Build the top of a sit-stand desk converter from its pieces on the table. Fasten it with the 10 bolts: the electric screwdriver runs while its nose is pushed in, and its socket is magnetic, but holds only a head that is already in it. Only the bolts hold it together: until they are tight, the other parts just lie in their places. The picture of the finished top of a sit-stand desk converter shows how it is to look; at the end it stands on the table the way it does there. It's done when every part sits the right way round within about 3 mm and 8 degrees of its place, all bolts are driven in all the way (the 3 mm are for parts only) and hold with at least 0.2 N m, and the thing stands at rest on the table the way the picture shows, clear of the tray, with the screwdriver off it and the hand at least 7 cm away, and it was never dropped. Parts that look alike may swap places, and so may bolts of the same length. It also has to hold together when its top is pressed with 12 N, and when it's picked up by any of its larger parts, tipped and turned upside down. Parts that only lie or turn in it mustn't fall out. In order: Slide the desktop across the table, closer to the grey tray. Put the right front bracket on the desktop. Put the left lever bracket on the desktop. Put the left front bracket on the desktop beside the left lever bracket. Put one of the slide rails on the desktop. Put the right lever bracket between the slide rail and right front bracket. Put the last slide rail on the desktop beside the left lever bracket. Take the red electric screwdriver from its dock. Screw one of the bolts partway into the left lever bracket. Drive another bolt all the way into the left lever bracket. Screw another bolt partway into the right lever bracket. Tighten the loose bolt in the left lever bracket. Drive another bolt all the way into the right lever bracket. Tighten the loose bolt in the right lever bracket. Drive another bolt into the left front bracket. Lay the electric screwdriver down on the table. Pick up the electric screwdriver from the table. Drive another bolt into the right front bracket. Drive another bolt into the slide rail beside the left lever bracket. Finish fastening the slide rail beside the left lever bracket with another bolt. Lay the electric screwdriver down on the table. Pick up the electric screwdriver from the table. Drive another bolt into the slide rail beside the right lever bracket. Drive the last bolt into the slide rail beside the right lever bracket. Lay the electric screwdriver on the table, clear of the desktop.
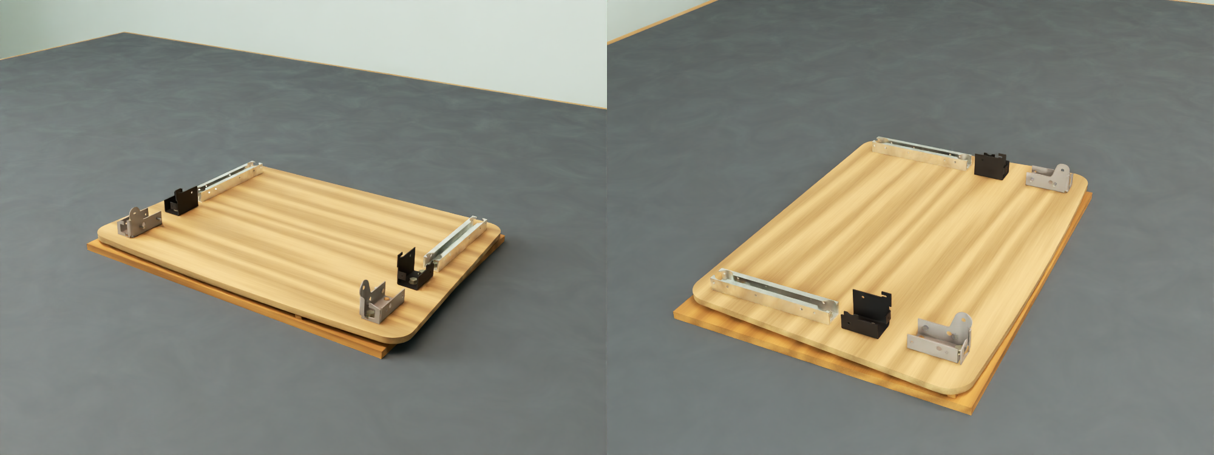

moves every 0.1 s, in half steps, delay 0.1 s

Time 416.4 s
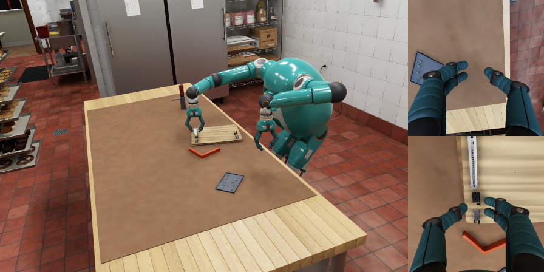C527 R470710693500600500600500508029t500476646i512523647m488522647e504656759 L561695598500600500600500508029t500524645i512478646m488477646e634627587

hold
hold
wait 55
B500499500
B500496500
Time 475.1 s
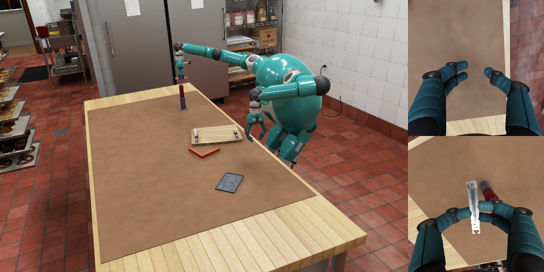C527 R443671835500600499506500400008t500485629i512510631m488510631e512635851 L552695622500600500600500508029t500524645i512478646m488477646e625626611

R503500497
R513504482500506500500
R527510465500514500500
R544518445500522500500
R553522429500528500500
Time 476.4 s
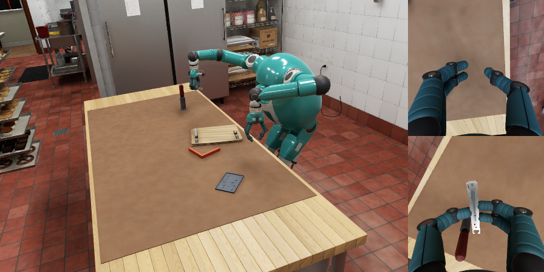C527 R473683793500600500453500412008t500485629i512510631m488510631e514639853 L552695622500600500600500508029t500524645i512478646m488477646e625626610

R558524416500532500500
R560526416500532500500
R562524418499532499500
R560524419499532499500e464524445
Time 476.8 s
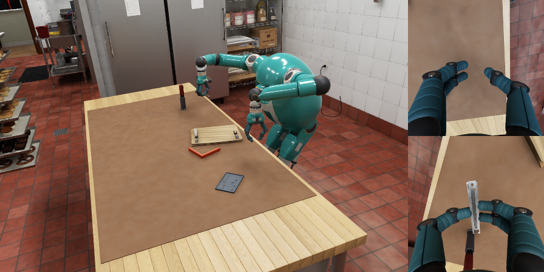C527 R486689774500600500434500425008t500485629i512510631m488510631e506645843 L552695622500600500600500508029t500524645i512478646m488477646e625626610

R559524418500532500500
R560524416500532500500
R560524413497532500500
R562526415499532499500e471508418
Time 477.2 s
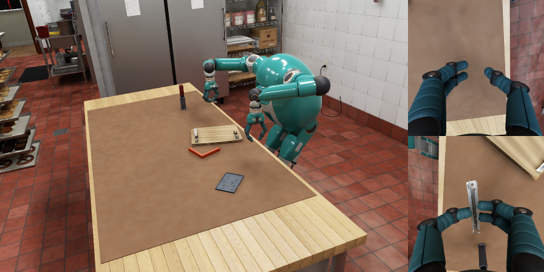C527 R499694756500600500418500443008t500485629i512510631m488510631e499652827 L552695622500600500600500508029t500524645i512478646m488477646e625626611

R562524418500532500500
R562524418500532500500
R560526416499532499500
R559524415499532499500e495520400
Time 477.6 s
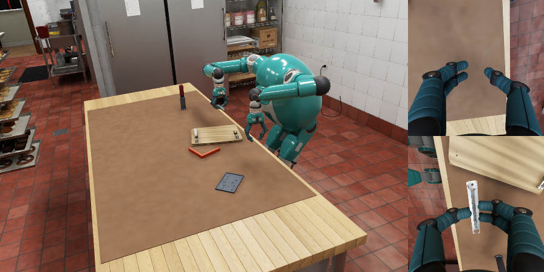C527 R513700738500600500407500464008t500485629i512510631m488510631e494655806 L552695622500600500600500508029t500524645i512478646m488477646e625626611

R560524416499532501500
R560526419499532501500
R549532433499526499500
R535540450499518499500
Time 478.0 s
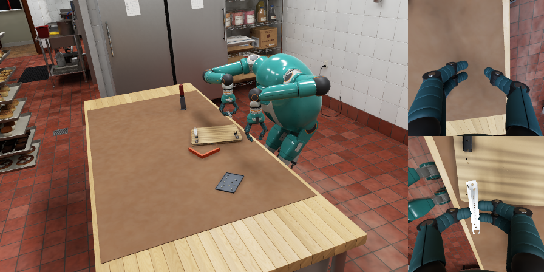C527 R526706720500600500401500487008t500485629i512510631m488510631e496660785 L552695622500600500600500508029t500524645i512478646m488477646e625626611

R518542473499510501500
R506538491
R500522500
hold
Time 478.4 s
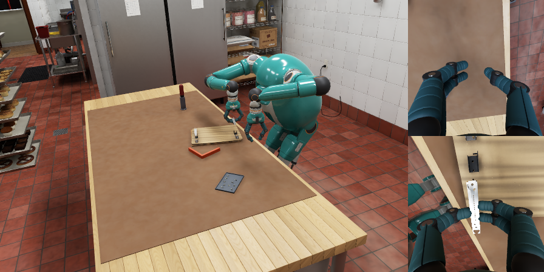C527 R529714715500600500400500494008t500485629i512510631m488510631e498664782 L552695622500600500600500508029t500524645i512478646m488477646e625626611

hold
hold
hold
Rt500502500
hold
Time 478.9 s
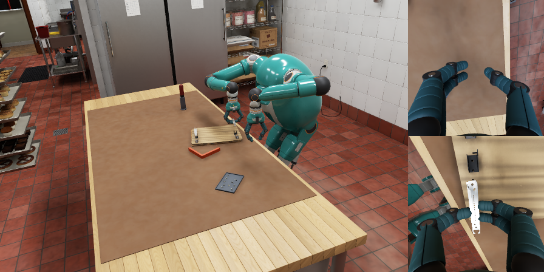C527 R529714715500600500400500494008t500485629i512510631m488510631e498664782 L552695622500600500600500508029t500524645i512478646m488477646e625626611

hold
Rt500503499
hold
hold
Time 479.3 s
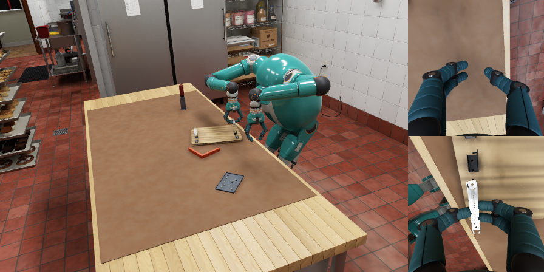C527 R529714715500600500400500494008t500485630i512510631m488510631e498664782 L552695622500600500600500508029t500524645i512478646m488477646e625626611

hold
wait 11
R500510500
R501522501500502500500
R501532501
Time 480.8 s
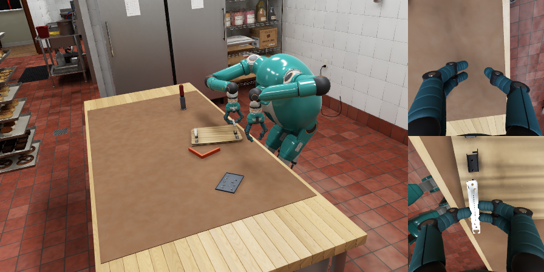C527 R529717715500600500400500494008t500485630i512510631m488510631e498666782 L552695622500600500600500508029t500524645i512478646m488477646e625626611

R501536499
R500532500
R500522500
R500512500
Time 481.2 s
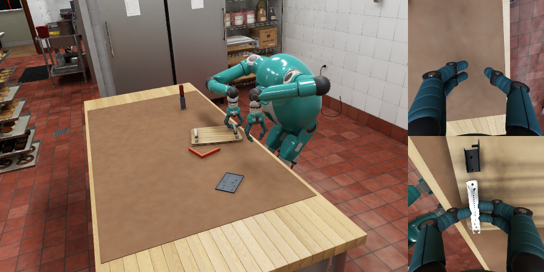C527 R529723715500600500400500494008t500485630i512510631m488510631e499669783 L552695622500600500600500508029t500524645i512478646m488477646e625626611

hold
hold
Rt500503498
R500500500
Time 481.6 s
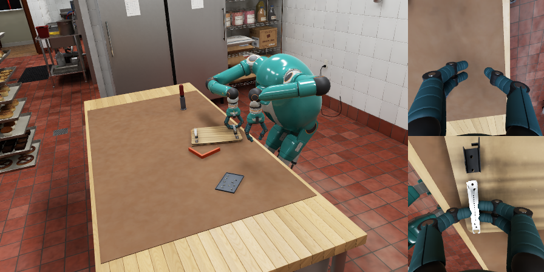C527 R530724715500600500400500494008t500485630i512510631m488510631e499670783 L552695622500600500600500508029t500524645i512478646m488477646e625626611

hold
Rt500502499
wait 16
R501504499
hold
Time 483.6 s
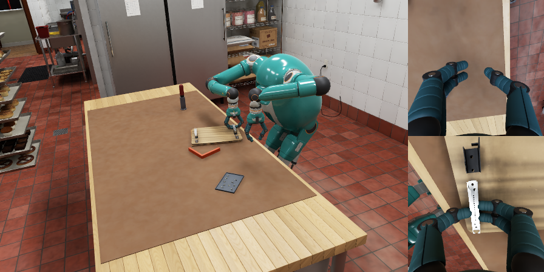C527 R530724715500600500400499494008t500485630i512510631m488510631e499670783 L552695622500600500600500508029t500524645i512478646m488477646e625626611

R500504500
hold
R500504500
hold
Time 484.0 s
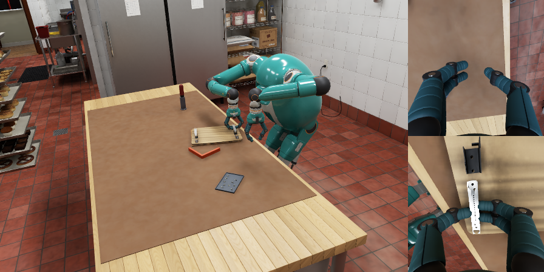C527 R530725715500600500400500494008t500485630i512510631m488510631e499670783 L552695622500600500600500508029t500524645i512478646m488477646e625626611

R500504500
R500500500
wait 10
R500502500
hold
R501502501
R500502503
hold
R499502501
hold
R499502499
hold
hold
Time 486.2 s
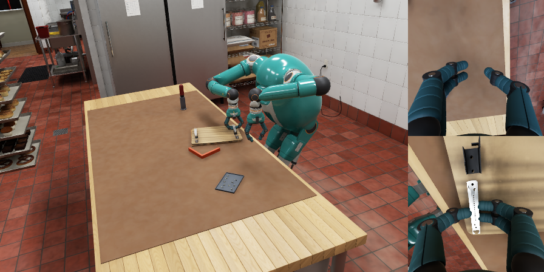C527 R530725715499600500400499494008t500485629i512510631m488510630e500670783 L552695622500600500600500508029t500524645i512478646m488477646e625626611

hold
R500502500
hold
Ri500498500
hold
hold
hold
hold
hold
hold
hold
hold
R501504501
hold
R500500500i500498499
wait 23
Rt500501499i500499499m500499499
Rt500501500i500499500m500499500
Rt500499500i500501500m500501500
Rt500497500i500503500m500503500
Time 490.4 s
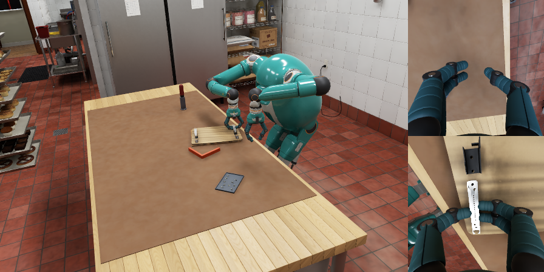C527 R530725715500600500400500494009t500485630i512510631m488511631e499670783 L552695622500600500600500508029t500524645i512478646m488477646e625626611

Rt500496500i500505500m500504500
Rt500493500i500509500m500509500
Rt500494501i500508500
Rt500495501
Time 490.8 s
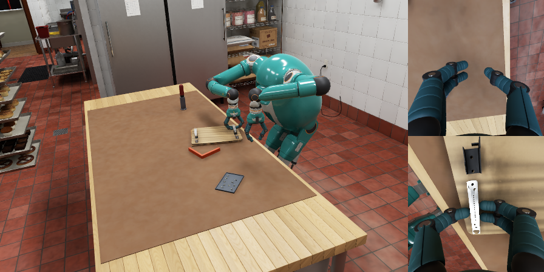C527 R530725715500600500400500494020t500479629i512517631m488517631e499670783 L552695622500600500600500508029t500524645i512478646m488477646e625626611

Rt500496501
hold
Rt500498500
hold
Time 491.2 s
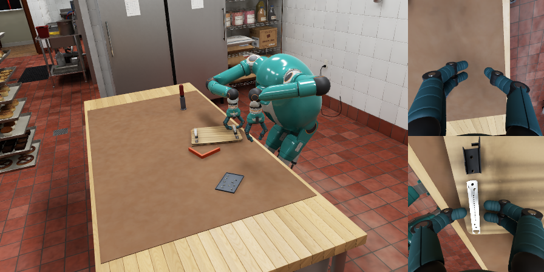C527 R530725715500600500400500494028t500475629i512521631m488520631e499670783 L552695622500600500600500508029t500524645i512478646m488477646e625626611

hold
Rt500501500
Rt500502500
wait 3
R501496501
R500482500
R499468499t500501500
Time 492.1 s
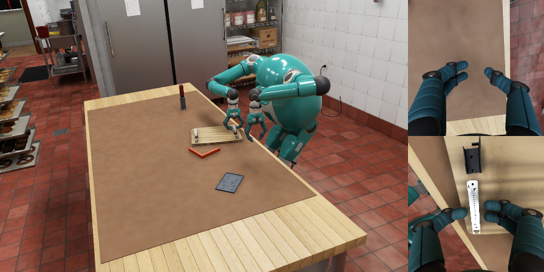C527 R530724715500600500400500494026t500477629i512521631m488520631e499670783 L552695622500600500600500508029t500524645i512478646m488477646e625626611

R500460500
R500460500
R500466500
R500476500
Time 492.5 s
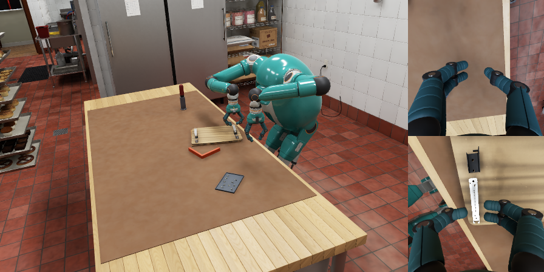C527 R530716715499600500400499494026t500478629i512521631m488520631e498665782 L552695622500600500600500508029t500524645i512478646m488477646e625626611

hold
hold
hold
hold
hold
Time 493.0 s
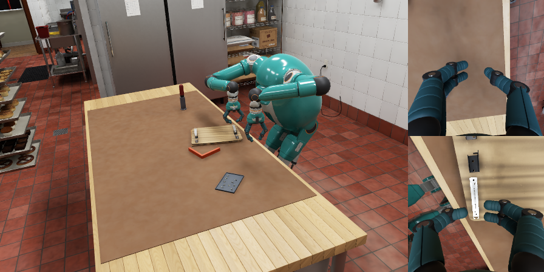C527 R530714715500600500400500494026t500478629i512521631m488520631e498665782 L552695622500600500600500508029t500524645i512478646m488477646e625626611

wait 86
Rt500498502i500502502m500502502
Rt500488511i500513511m500513511
Rt500470517i500533517m500533517
Rt500457513i500541513m500541513
Rt500465506i500535505m500535505
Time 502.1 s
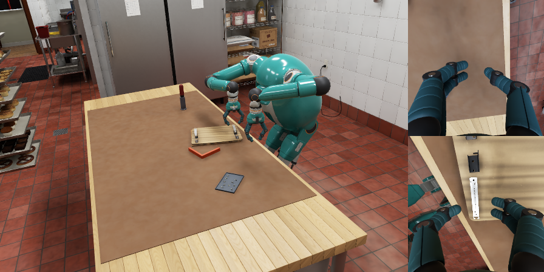C527 R530714715500600500400500494084t500449647i512551648m488550648e498665782 L552695622500600500600500508029t500524645i512478646m488477646e625626611

Rt500479500
Rt500489498i500512498m500512498
hold
hold
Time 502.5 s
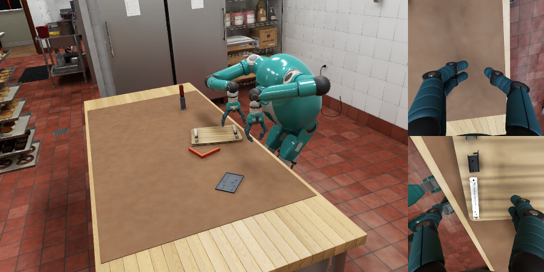C527 R530714715500600500400500494126t500426646i512573647m488572647e498665782 L552695622500600500600500508029t500524645i512478646m488477646e625626611

hold
hold
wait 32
R500496500499502499500t500505500i500495500m500495500
R497482500493504499500t500512500i500488500m500488500
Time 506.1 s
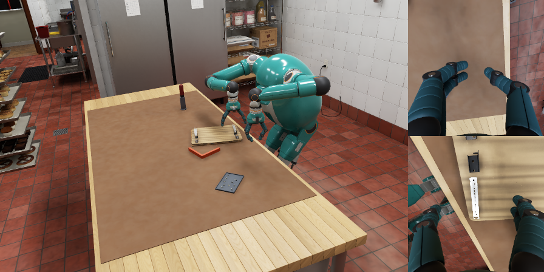C527 R530714715500600500400500495126t500425645i512573647m488573646e498665782 L552695622500600500600500508029t500524645i512478646m488477646e625626611

R492470497483510500500t500512500i500488500m500488500
R482476493465520502500t500510500i500489500m500489500
R469488492448530502500t500507500i500489500m500489500
R452494497441536506500t500505500i500489500m500488500
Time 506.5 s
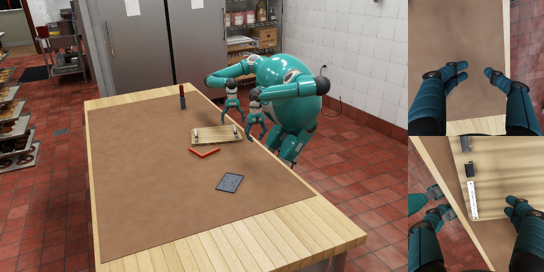C527 R527709713498598480400499506102t500439646i512559647m488559647e497667794 L552695622500600500600500508029t500524645i512478646m488477646e625626611

R438496503439536510500t500505500i500489500m500489500
R428496513439536516500t500506500i500496500m500495500
R420496524442534519500t500508500i500496500m500496500
R412500537445532521500i500500499m500500499e559542628
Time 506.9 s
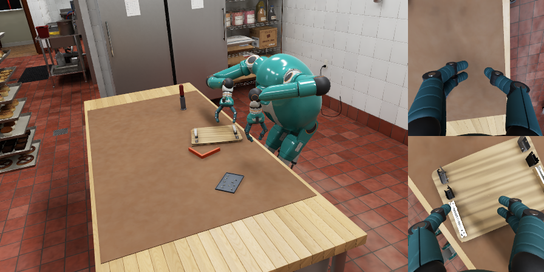C527 R512707714479579442406500533084t500446646i512548647m488548647e503677821 L552695622500600500600500508029t500524645i512478646m488477646e625626611

R411502550448532524500t500499500i500496500m500496500
R417500558452532526500t500501500i500494500m500495500
R423498567458530526500i500495500e587544592
R428492572462526527500t500504500
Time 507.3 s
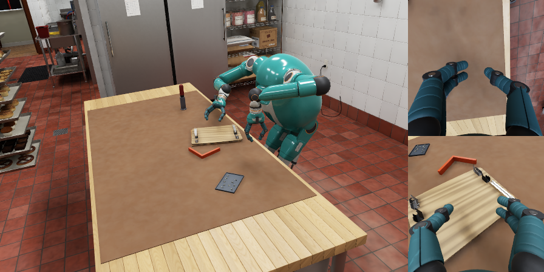C527 R493706725452548426416501554077t500449646i512544647m488543647e520686845 L552695622500600500600500508029t500524645i512478646m488477646e625626611

R435484577466524528500i500503500m500503500e612566560
R442474581469524528500i500503500e629582538
R447470585472526526500m500503500
R454470586476526524500e617564507
